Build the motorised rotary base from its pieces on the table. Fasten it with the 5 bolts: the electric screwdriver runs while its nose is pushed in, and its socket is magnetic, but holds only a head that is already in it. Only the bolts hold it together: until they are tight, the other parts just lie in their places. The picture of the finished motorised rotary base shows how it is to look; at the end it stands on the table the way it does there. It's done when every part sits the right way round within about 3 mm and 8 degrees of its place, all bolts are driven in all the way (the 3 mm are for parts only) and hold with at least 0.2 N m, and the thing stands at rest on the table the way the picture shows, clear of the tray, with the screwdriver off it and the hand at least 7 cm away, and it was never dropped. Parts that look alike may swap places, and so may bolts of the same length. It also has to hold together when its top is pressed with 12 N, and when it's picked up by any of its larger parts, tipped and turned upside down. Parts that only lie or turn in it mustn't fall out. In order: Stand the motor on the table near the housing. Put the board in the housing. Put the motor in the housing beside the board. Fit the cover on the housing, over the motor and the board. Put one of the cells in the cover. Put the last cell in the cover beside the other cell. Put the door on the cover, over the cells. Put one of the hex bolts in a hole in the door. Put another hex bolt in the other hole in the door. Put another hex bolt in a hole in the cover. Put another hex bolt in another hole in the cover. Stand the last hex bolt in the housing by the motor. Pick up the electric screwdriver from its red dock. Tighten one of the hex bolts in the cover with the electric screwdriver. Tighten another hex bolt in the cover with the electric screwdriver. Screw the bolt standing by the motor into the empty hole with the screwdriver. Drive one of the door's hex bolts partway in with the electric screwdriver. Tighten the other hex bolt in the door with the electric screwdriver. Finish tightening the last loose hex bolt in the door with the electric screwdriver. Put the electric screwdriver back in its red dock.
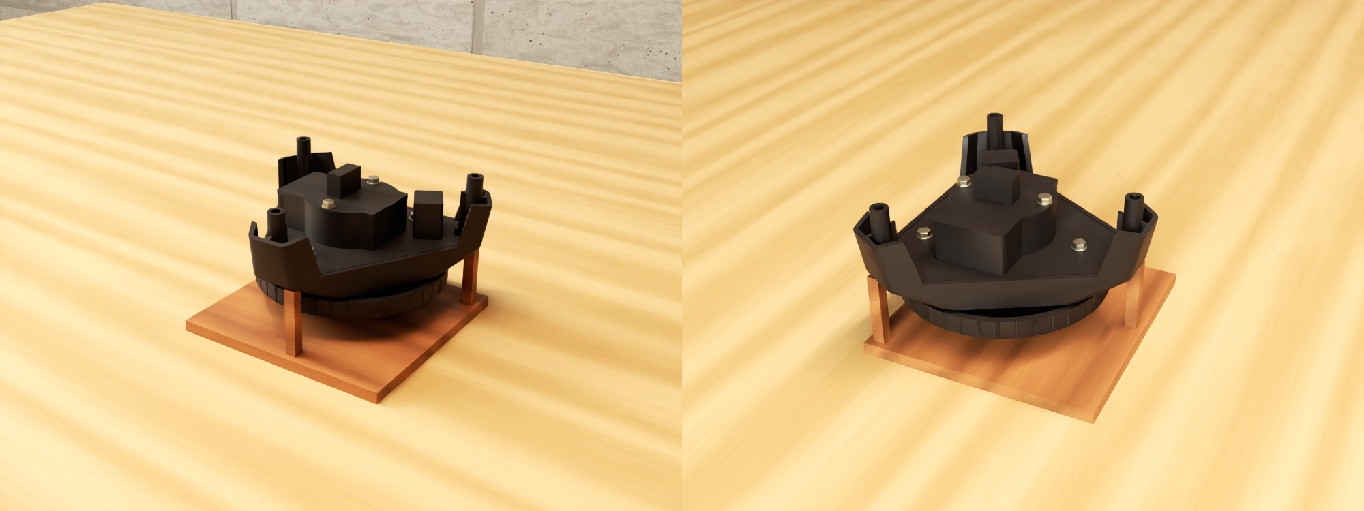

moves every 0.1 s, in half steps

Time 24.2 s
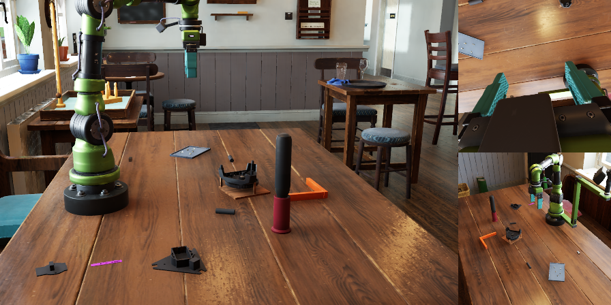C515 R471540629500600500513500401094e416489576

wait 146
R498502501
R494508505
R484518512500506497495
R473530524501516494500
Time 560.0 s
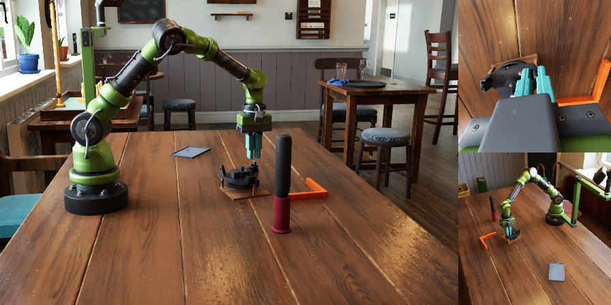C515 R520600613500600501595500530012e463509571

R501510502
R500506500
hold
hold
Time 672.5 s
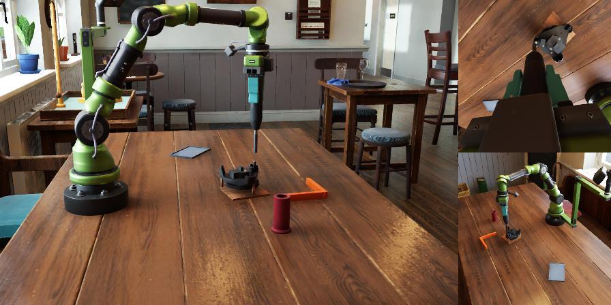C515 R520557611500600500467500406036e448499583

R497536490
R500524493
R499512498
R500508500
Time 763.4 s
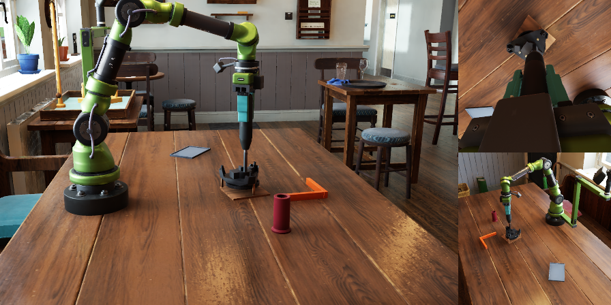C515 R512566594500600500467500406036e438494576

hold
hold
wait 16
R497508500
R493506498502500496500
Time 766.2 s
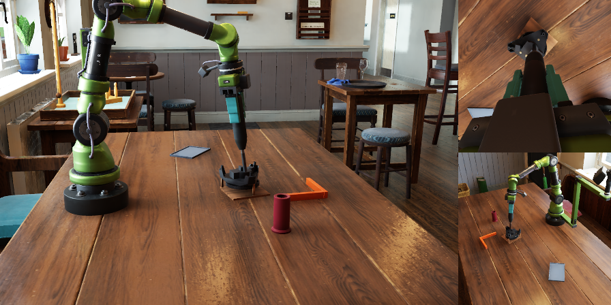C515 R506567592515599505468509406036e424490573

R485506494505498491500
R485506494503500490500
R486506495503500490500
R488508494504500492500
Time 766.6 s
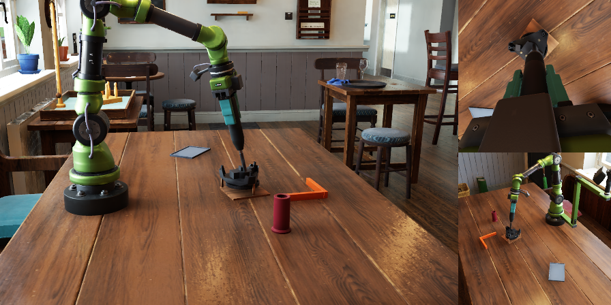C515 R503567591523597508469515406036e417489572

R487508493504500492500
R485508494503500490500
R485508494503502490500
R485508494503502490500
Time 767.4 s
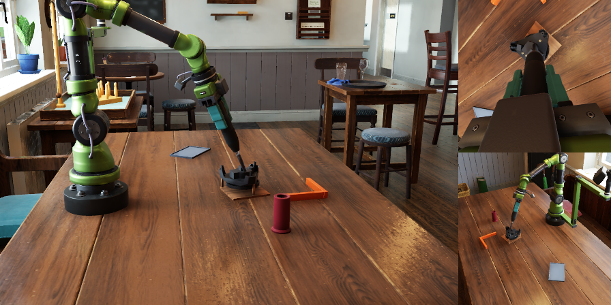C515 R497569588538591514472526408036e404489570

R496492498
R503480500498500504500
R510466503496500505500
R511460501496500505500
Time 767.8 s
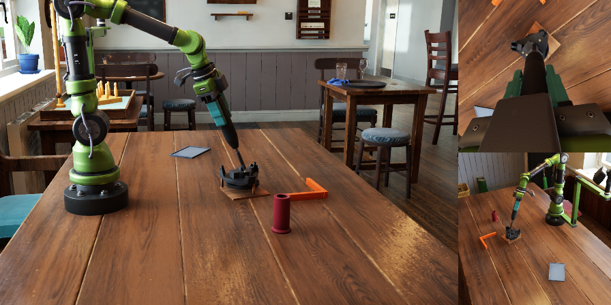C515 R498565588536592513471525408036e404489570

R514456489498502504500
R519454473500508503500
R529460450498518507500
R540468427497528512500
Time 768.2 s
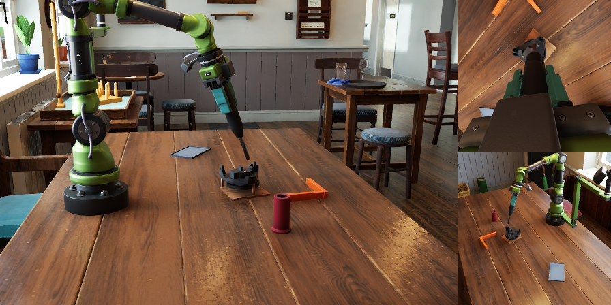C515 R502556582533594509464522409036e407489570

R547480413497536515500
R549492409497538515500
R549498409498538514500
R549498412499538516500
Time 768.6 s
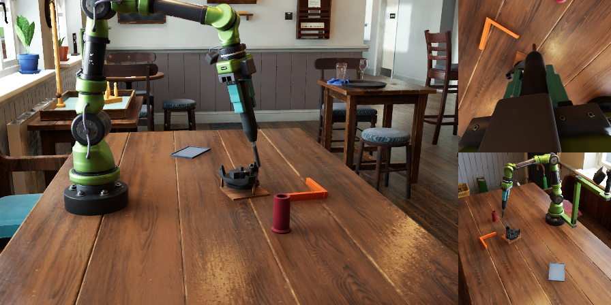C515 R513554563522598500438514423036e423490570

R549498412499540516500
R549498412501540514500
R550498414504538515500e596538484
R548498415505538514500
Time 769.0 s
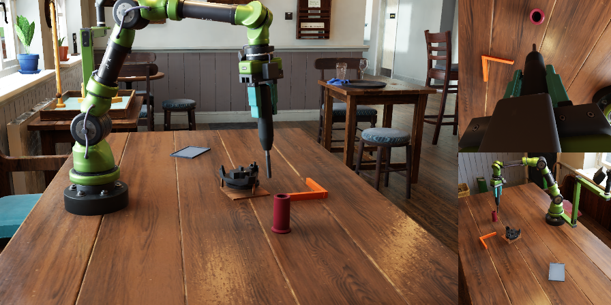C515 R523554543508600497416505446036e444496566

R544498426504534512500
R537496434503528510500
R526496455501516504500
R515496473500506500500
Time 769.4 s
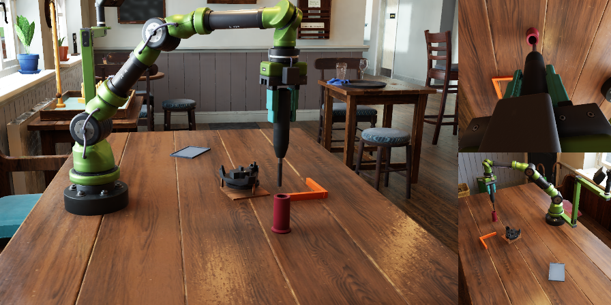C515 R531555530499600499407499464036e461508559

R509494488
hold
R500496500
hold
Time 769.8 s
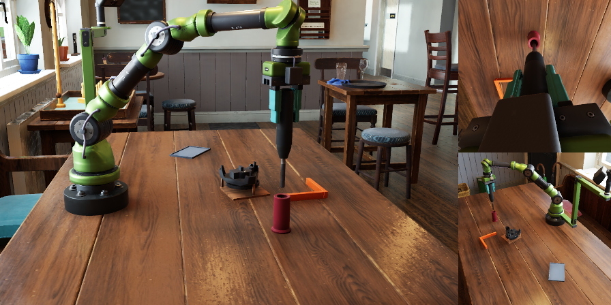C515 R532554528499600499406499465036e462509558

hold
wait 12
R500500500
R500510500
R500520503
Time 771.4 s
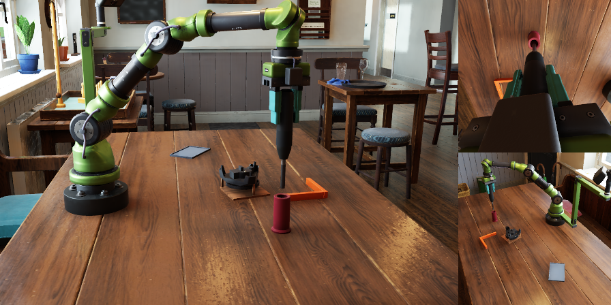C515 R532555528499600499406499465036e462509558

R500530503
R500538500
R499542498
R498540501
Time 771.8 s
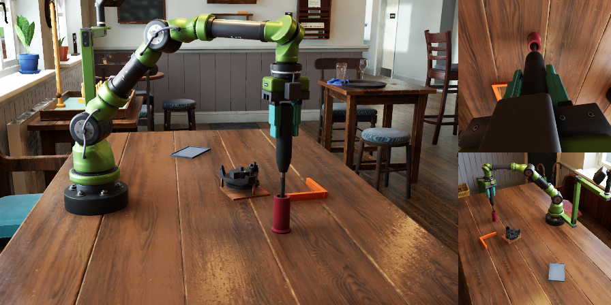C515 R532564528499600499407499464036e461508559

R500538500
R500538500
R500536500
R500532500
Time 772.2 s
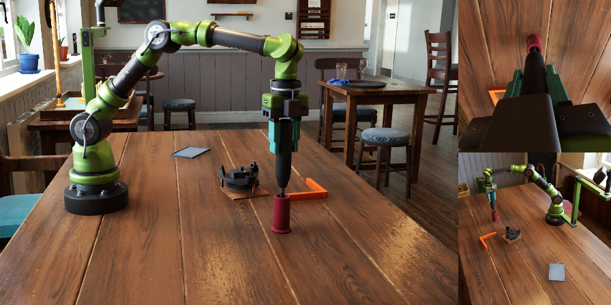C515 R532573528500600499407499464036e462509560

R498530501
R498524501
R501516502
R501512502
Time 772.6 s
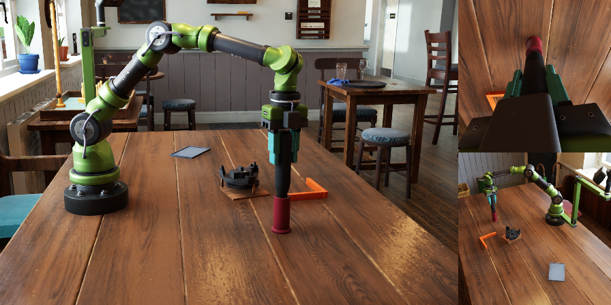C515 R532579528499600499406499465036e462509560

R500508500
R500504500
hold
R500500500
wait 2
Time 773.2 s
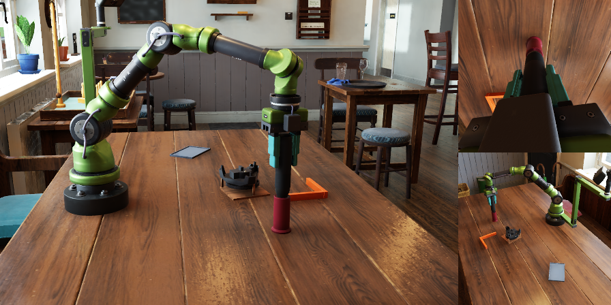C515 R532580528499600499407499465036e463509560

R500502500500502500530
hold
hold
hold
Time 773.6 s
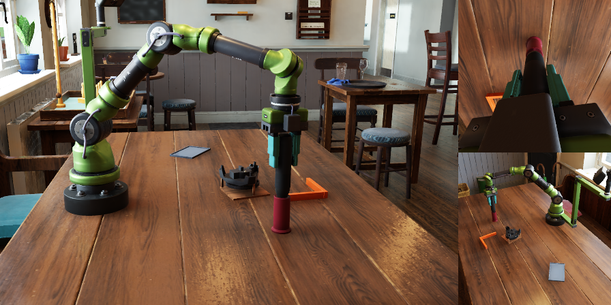C515 R532580528499600499406499465046e463509560

hold
hold
hold
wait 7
R498500504
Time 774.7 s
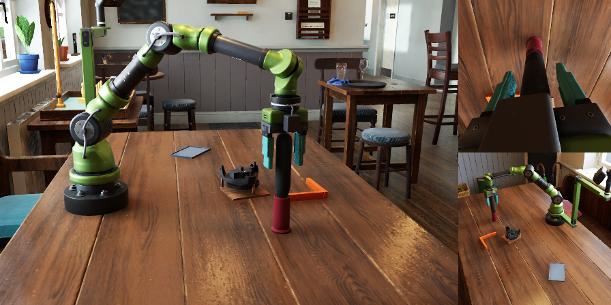C515 R532580528499600499406499465066e463509560

R494498512
R493496523
R488494534
R484494542
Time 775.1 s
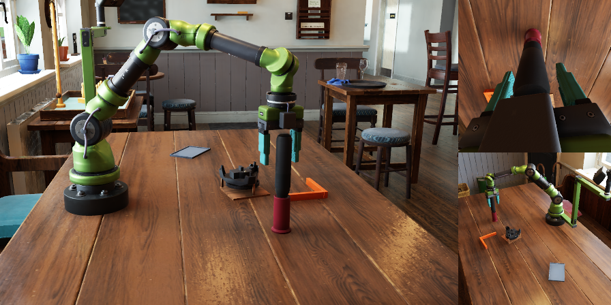C515 R530579534500600499406499465066e460507562

R484494542
R486494538
R489496531
R491496522
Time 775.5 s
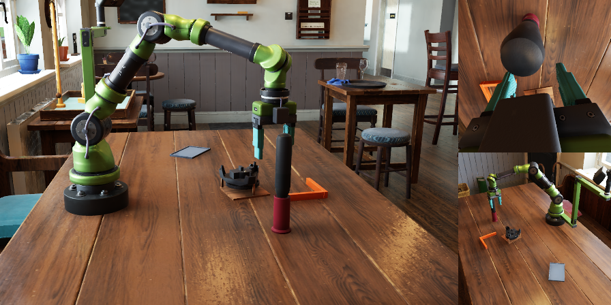C515 R527579542499600499406499465066e456503566

hold
hold
hold
hold
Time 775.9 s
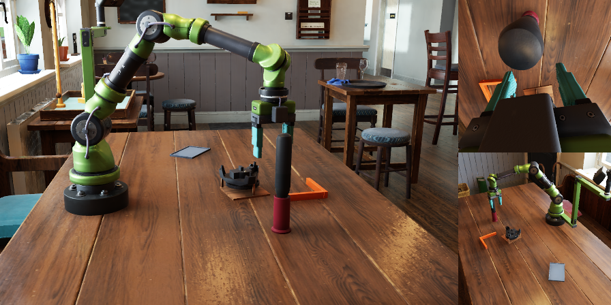C515 R527578543499600499406499465066e455503567

hold
hold
hold
hold
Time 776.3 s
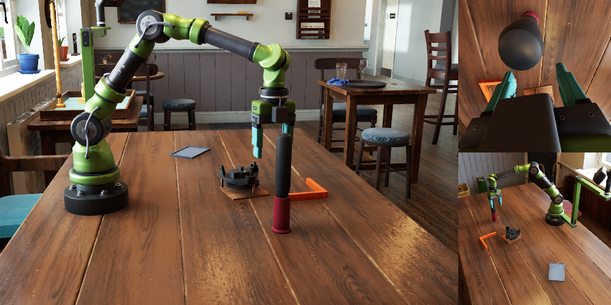C515 R527578543499600499406499465066e455503567

done
